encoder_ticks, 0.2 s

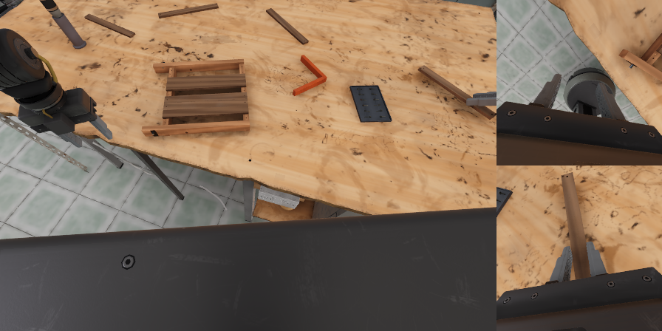R joints 82 73 -113 42 -26 53 -120, 534 -727 37, 61 36 -71, 51 -86 0, 26. L joints 117 53 -118 128 -75 9 -3, 417 348 108, 0 0 -100, 26 -97 0, 59. Torso joints 621. Base. Camera 112 -4 536, 44 -3 -90, -6 -100 0
2982,2878,760,2527,1754,2653,680,26,3379,2653,702,3504,1190,2146,2011,59,621,0,0,2048

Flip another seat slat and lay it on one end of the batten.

2978,2880,753,2533,1775,2651,694,15,3379,2652,695,3505,1196,2143,2012,59,650,0,0,2048
